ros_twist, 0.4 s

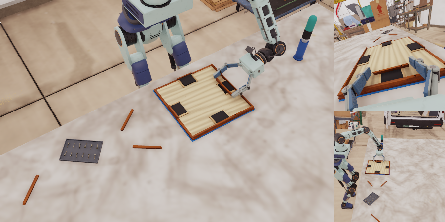R 503 40 31, -5 -94 -34, -100 6 0, 123. Base. Camera 1209 -714 1099, -53 34 -78, 56 83 -1

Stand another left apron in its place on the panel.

twist: {linear: {x: 0.000, y: 0.000, z: 0.008}, angular: {x: 0.00, y: 0.00, z: 0.00}}
gripper: {position: 0.122}
cmd_vel: {linear: {x: 0.000, y: 0.000}, angular: {z: 0.000}}
